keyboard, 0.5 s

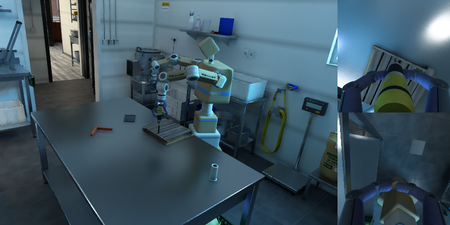R -114 803 2570, -1 100 1, 71 0 71, 5, tips 0 -12 130, 0 10 130. L -16 726 1690, -2 99 -14, -93 3 37, 23, tips 0 21 130, 0 -18 129. Base. Camera 894, 3 37 93, 100 -7 0

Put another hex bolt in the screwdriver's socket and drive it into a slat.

L> a1 f1 x15
